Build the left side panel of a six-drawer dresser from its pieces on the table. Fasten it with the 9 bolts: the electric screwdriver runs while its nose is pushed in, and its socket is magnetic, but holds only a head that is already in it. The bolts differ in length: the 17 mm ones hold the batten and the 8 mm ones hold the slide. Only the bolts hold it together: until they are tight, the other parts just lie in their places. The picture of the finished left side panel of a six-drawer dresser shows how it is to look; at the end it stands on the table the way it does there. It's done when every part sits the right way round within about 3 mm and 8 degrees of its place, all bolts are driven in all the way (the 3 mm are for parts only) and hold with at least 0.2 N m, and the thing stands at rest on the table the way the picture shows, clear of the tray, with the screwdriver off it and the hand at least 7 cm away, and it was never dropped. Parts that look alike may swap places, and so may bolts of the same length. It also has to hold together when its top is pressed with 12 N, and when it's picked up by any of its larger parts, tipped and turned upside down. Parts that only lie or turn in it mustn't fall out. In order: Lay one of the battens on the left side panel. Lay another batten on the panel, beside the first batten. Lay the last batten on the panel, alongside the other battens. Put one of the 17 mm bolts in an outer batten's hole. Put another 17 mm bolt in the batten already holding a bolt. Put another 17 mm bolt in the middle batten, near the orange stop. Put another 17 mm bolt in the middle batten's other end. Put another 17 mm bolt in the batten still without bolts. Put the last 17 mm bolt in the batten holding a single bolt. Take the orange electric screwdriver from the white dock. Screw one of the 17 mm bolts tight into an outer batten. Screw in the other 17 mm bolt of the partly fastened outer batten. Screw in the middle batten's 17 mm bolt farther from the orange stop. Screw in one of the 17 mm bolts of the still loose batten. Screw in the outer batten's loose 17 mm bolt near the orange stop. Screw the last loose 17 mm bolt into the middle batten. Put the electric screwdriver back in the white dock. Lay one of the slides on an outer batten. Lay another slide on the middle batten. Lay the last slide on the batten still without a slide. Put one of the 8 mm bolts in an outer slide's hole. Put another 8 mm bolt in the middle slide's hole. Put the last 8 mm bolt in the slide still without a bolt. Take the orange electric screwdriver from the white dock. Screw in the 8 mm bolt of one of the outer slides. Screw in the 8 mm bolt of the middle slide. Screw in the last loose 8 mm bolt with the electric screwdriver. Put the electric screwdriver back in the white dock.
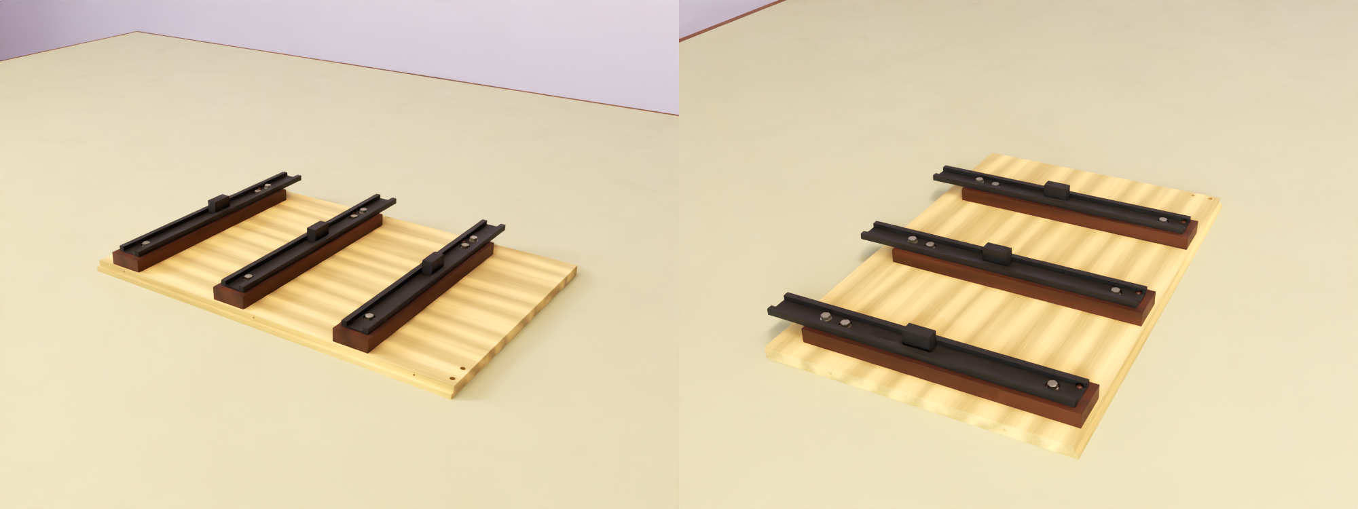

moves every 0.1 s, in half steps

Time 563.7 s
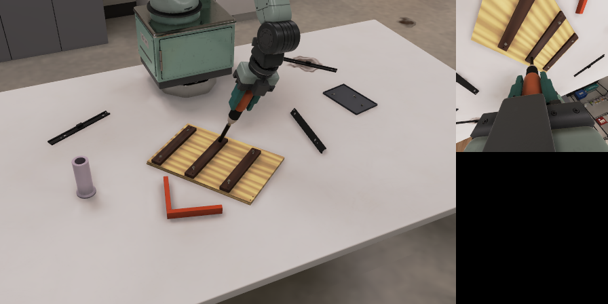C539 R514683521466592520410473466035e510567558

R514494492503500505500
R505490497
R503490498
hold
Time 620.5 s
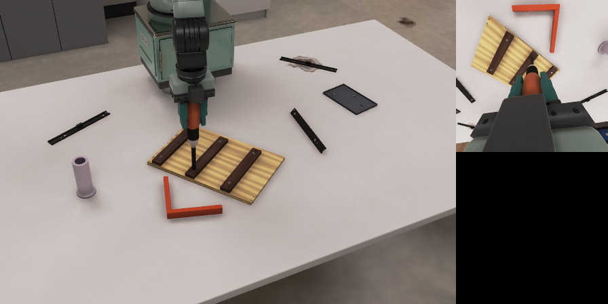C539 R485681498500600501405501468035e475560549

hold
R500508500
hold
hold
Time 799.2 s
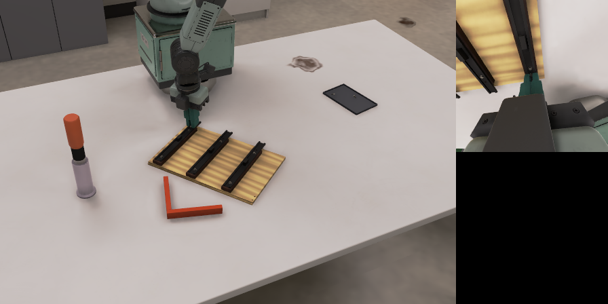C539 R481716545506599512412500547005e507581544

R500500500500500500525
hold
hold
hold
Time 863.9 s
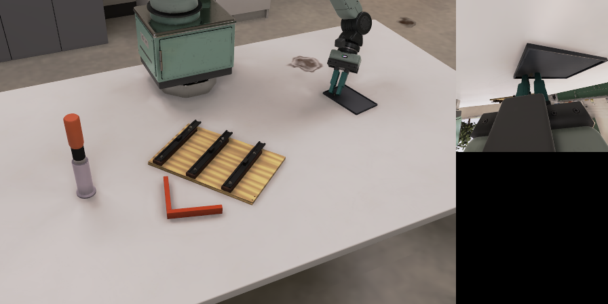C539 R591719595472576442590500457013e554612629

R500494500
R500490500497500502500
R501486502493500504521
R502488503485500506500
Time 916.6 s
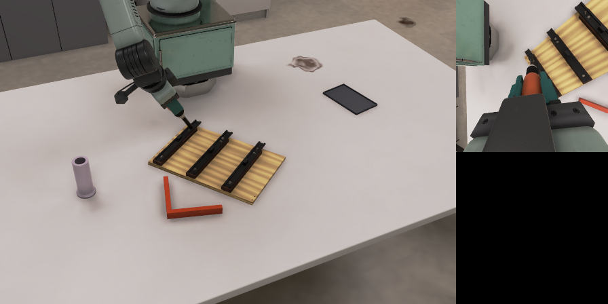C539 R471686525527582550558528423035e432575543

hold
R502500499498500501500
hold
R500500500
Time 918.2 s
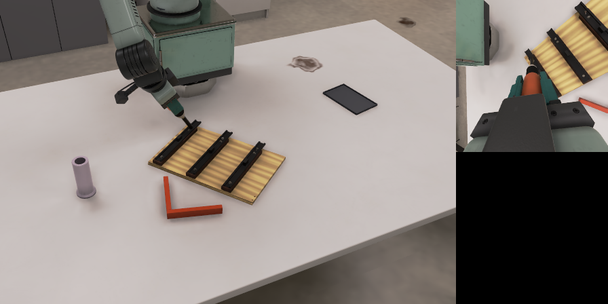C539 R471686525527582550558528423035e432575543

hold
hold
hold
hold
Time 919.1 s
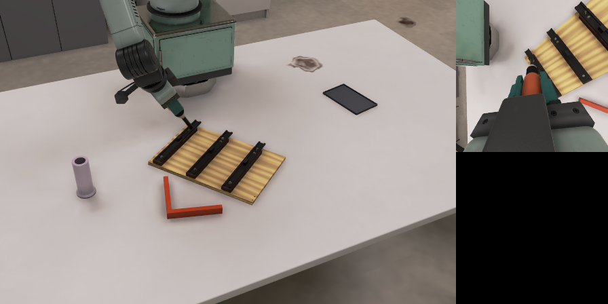C539 R471686525527582550558528423035e432575543

hold
hold
hold
hold
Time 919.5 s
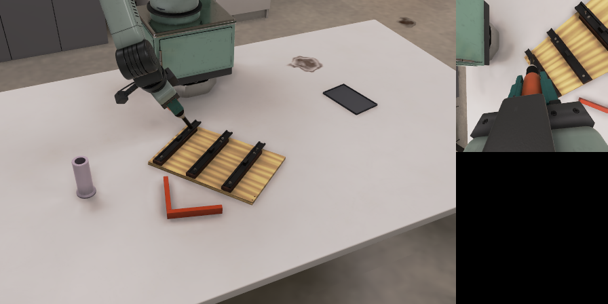C539 R471686525527582550558528423035e432575543

hold
hold
hold
hold
hold
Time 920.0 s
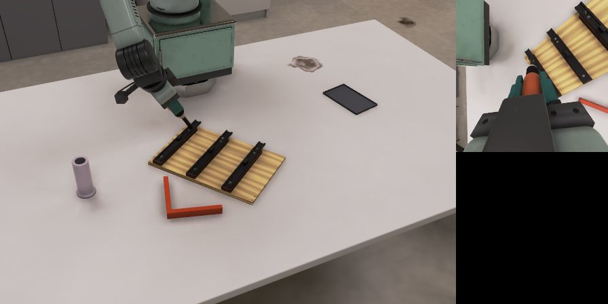C539 R471686525527582550558528423035e432575543

hold
hold
hold
hold
hold
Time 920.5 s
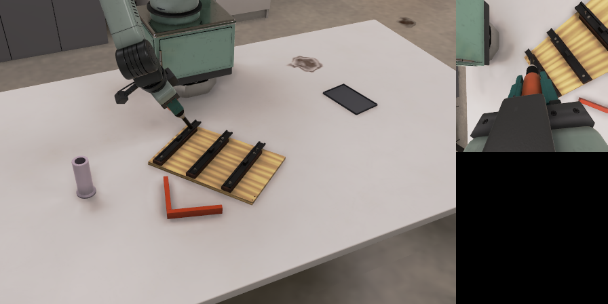C539 R471686525527582550558528423035e432575543

hold
hold
hold
R499498498
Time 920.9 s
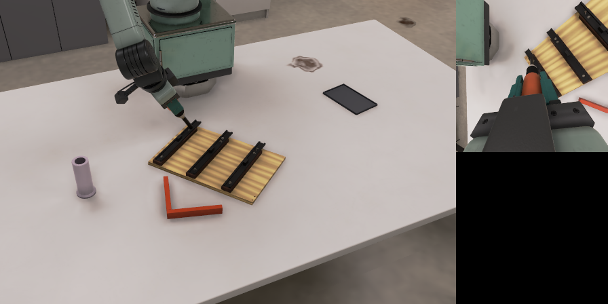C539 R471686525527582550558528423035e432575543

R498496497
R502490503491500505500
R510484513484500509500
R514482524477500513500
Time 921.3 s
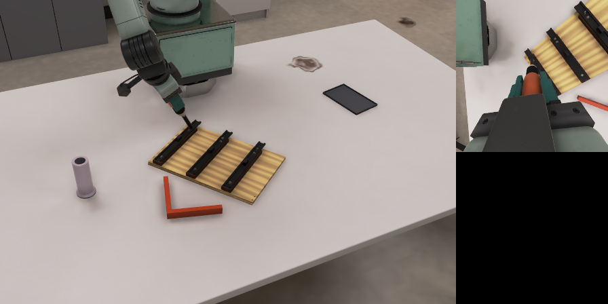C539 R472684527523587544557524421035e434571546

R517480534472500516500
R520478537469500517500
R521480538469500517500
R522484540469500517500
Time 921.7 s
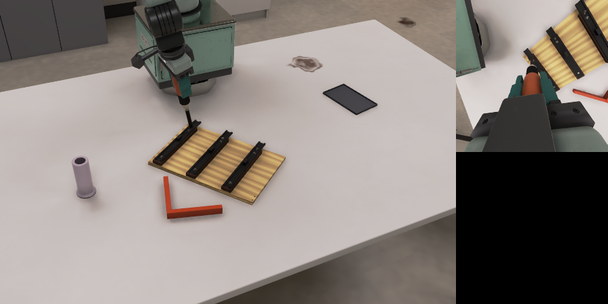C539 R476680535512597522554512417035e444556558

R521488538470500516500
R519492538472500516500
R516494532477500513500
R513496523484500509500
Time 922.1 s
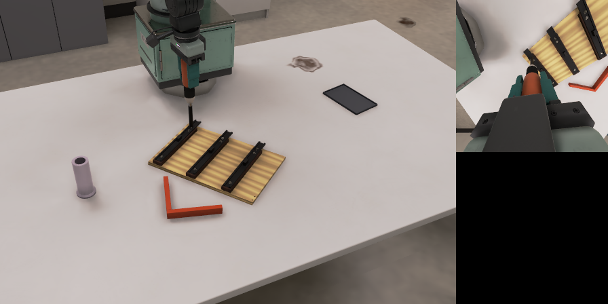C539 R480679543502600503553502415035e459546568

R508498514490500506500
hold
hold
R500498500
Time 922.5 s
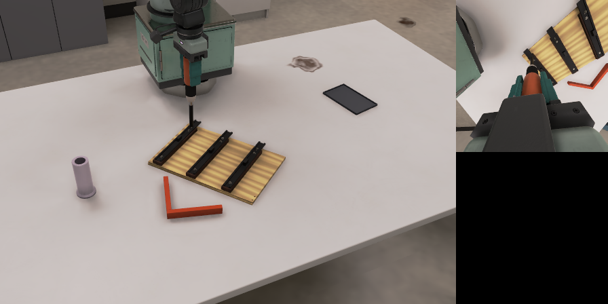C539 R481679544500600500553500415035e464545571

hold
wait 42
R500500500
R500504500
R500506500
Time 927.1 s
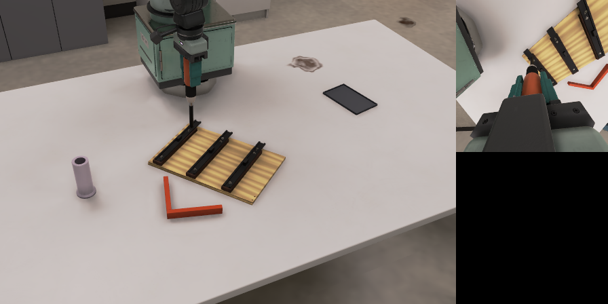C539 R481679544500600500553500415035e464545570

R500508500
R500508500
hold
R500504500
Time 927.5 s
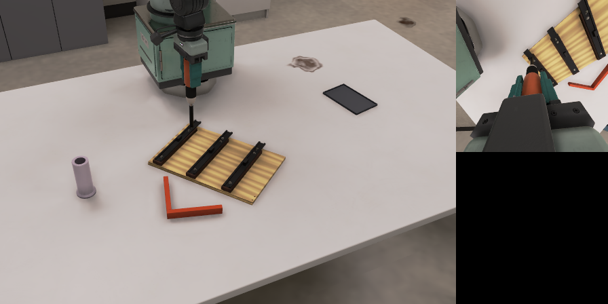C539 R481680544500600500553500416035e464546569

R501504502
R499506503
hold
hold
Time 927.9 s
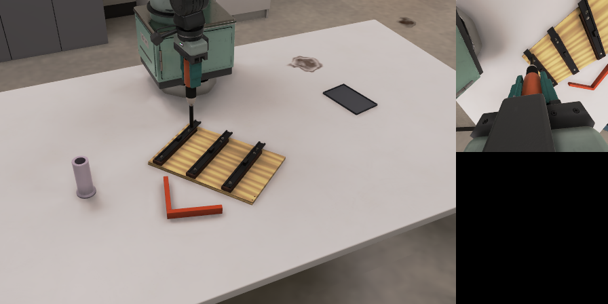C539 R481680544500600500553500416035e465546569

R497506499
hold
R499504498
R501504497
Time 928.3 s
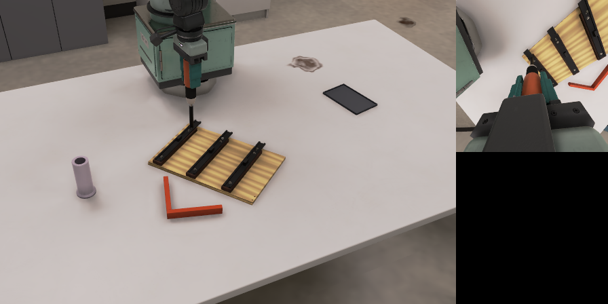C539 R481681544500600500554500416035e464546569

R502506499
hold
hold
R501504502
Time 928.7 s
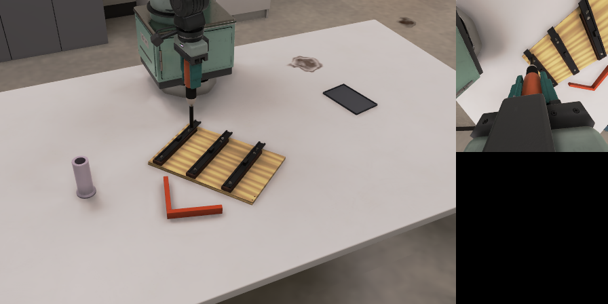C539 R481681544500600500553500415035e465546568

R500506500
hold
hold
hold
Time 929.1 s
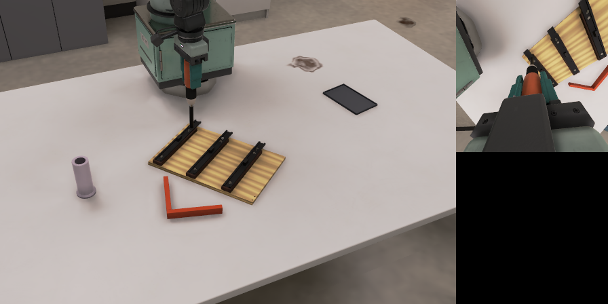C539 R481681544500600500553500416035e465546568

R500506500
hold
hold
R500506500
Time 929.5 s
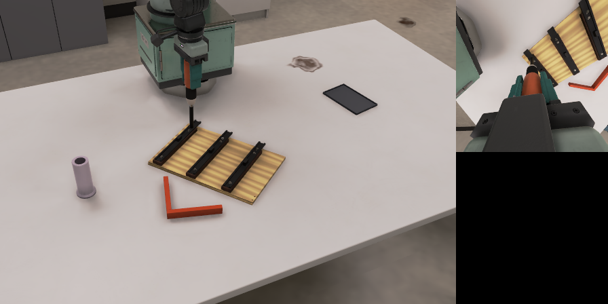C539 R481681544500600500553500416035e465546568

hold
hold
hold
R500506500
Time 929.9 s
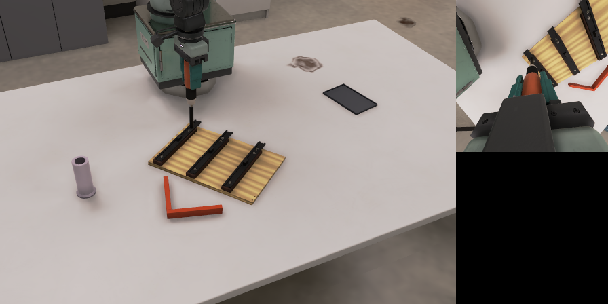C539 R481681544500600500554500416035e465546568

hold
hold
hold
hold
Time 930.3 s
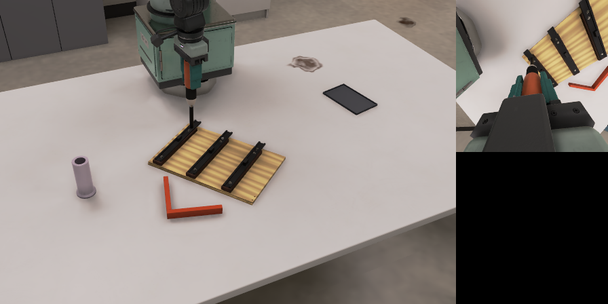C539 R481681544500600500554500416035e465546568

hold
hold
hold
R500508500
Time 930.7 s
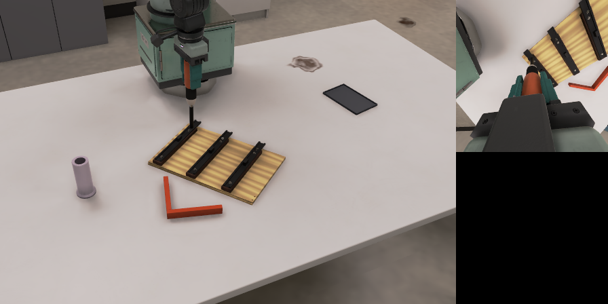C539 R481681544500600500554500416035e465546568

hold
hold
hold
hold
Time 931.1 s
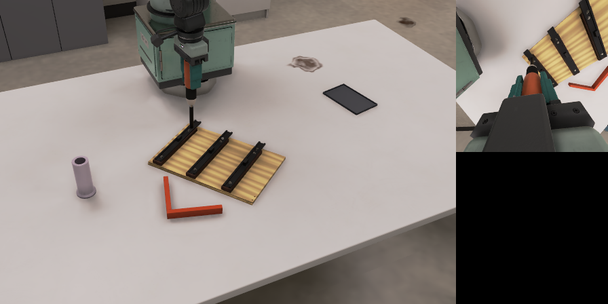C539 R481681544500600500554500416035e465546568

Re494506490
hold
hold
hold
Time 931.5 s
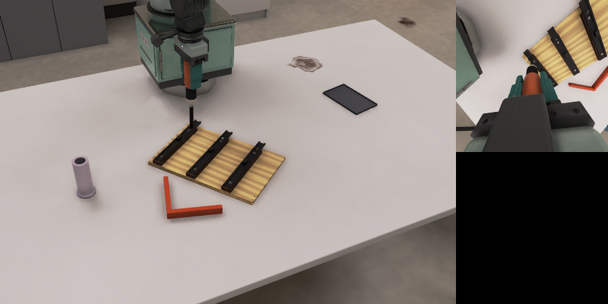C539 R481681544500600500554500416035e464546568

R498504501
R497500499
R496498493503500498500
R492496486510500497500
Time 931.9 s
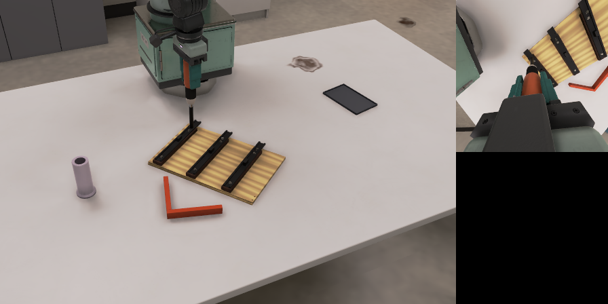C539 R481681543501600503554502416035e462547568

R487498477516502491500
R483502473519502489500
R484504470521502488500
R484506470521500488500
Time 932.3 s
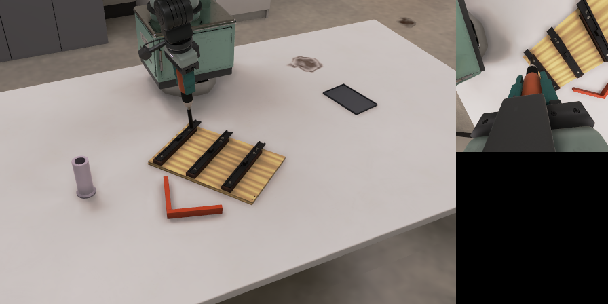C539 R477681537510598519553511416035e448553561

R482508471521500488500
R482508471520500487500
R484508475517498489500
R488504479514498492500
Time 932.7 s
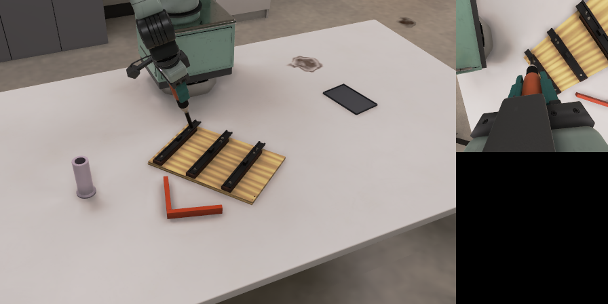C539 R474683532518592534556519419035e437562553

R492498486507500496500
R495490491
R497490495
R498492497
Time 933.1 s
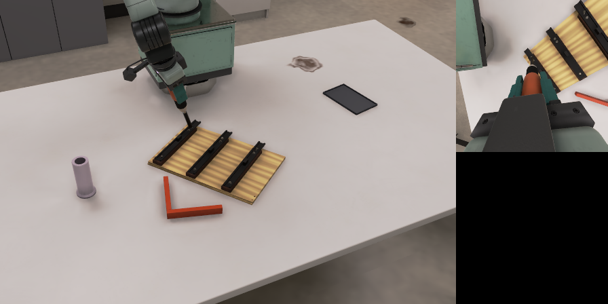C539 R473681530519592535555519419035e435564552

hold
R500496500502500499500
hold
hold
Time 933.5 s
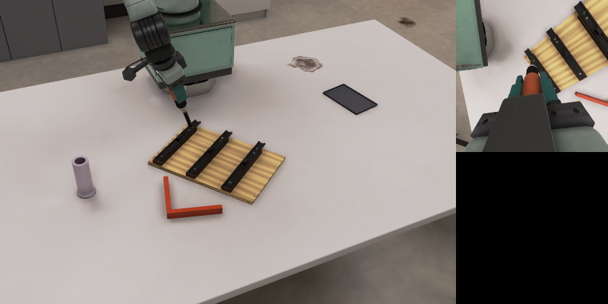C539 R473681530519591536556520419035e435564553

hold
hold
hold
hold
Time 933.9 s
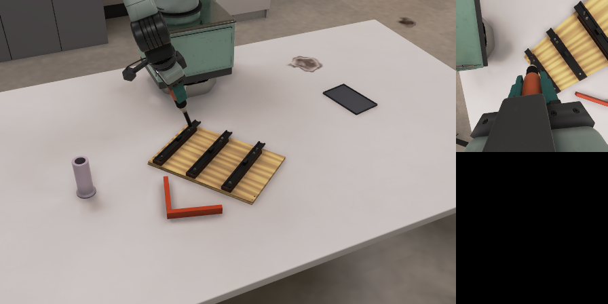C539 R473681530519591536556520419035e435564553

hold
hold
hold
hold
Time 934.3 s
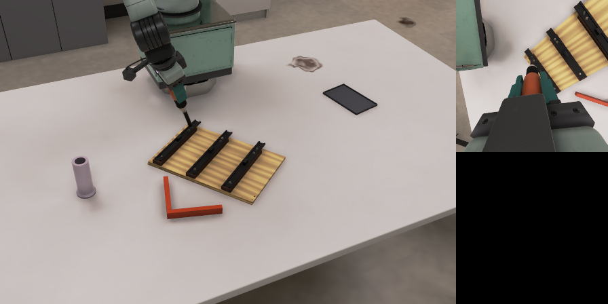C539 R473681530519591536556520419035e435564553

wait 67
R502498499
R503492498498500501500
R511486499497500502500
R524482498495498503500
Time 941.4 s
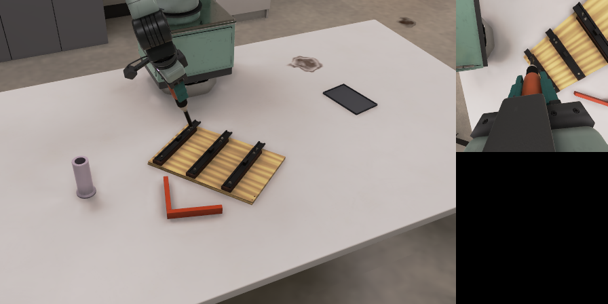C539 R474680530519592534555519419035e436562553

R540480498491498505500
R558474498484498509500
R573474496481498511500
R580480497479496512500
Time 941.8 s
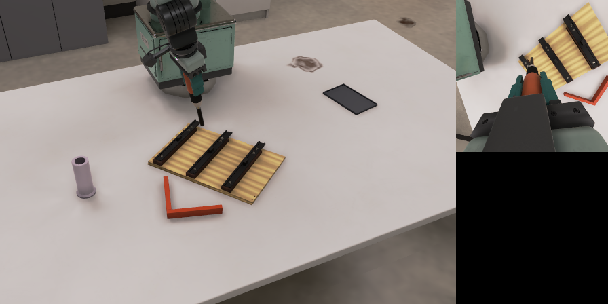C539 R486675529513596525556514418035e447556556

R576488497480496509500
R566494500482496508500
R552500499485498506500
R534504499490498503500
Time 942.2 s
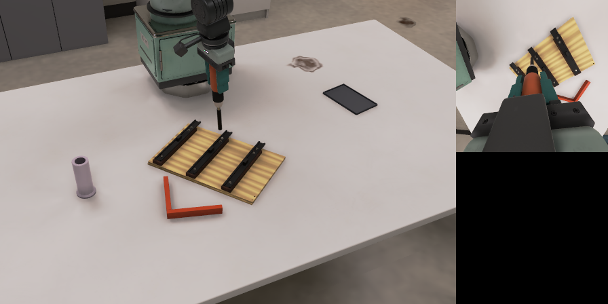C539 R500674529506599512557506418035e460552558

R519506501495498503500
R509506500
R502506499
hold
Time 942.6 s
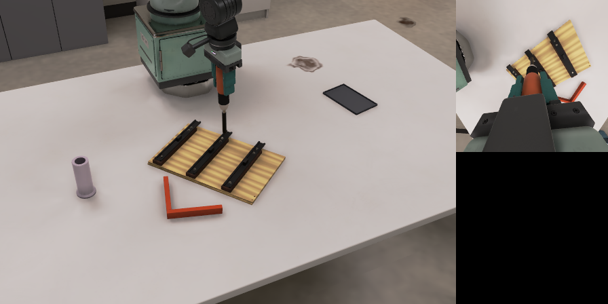C539 R503676529505599509558505419035e463553558

hold
hold
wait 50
R499502498
R497504495
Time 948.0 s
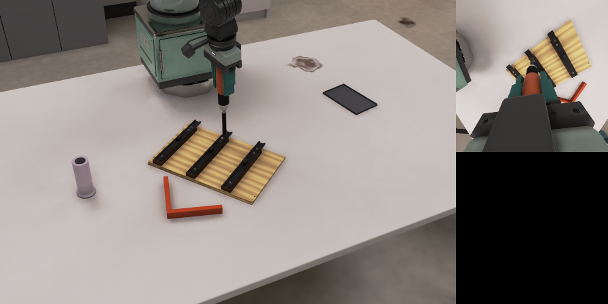C539 R503676529505599510558505419035e463553557

R494506494
R494506497
R496506497
R496506497
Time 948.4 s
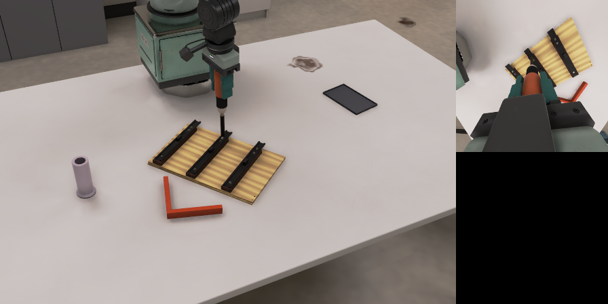C539 R502678528505599510558505419035e463554556

R499504498
R500504500
hold
hold
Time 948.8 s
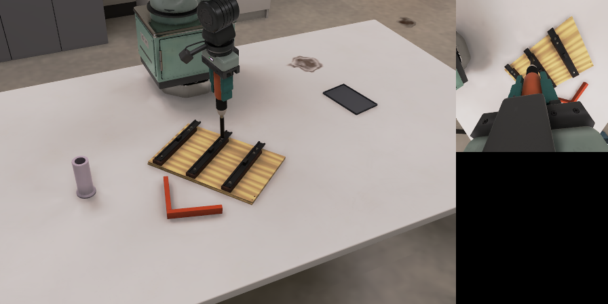C539 R501679528505599509558505419035e463555555

R500500500
hold
hold
hold
